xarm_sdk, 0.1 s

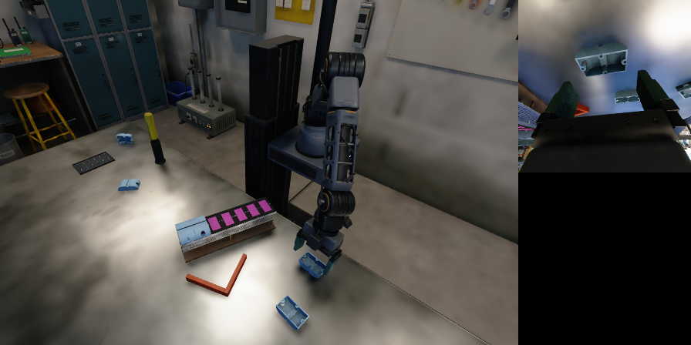R 321 -417 826, -3 -26 -97, 100 -9 0, 94. Base. Camera 484 -862 1476, -50 60 -62, 76 65 2
arm.set_servo_cartesian([320.7, -416.8, 825.6, -179.8, 15.0, 85.1])
arm.set_gripper_position(850)
base.move(0.0, 0.0, 0.0)

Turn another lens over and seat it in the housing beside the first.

arm.set_servo_cartesian([321.1, -414.9, 823.9, -179.8, 23.5, 85.0])
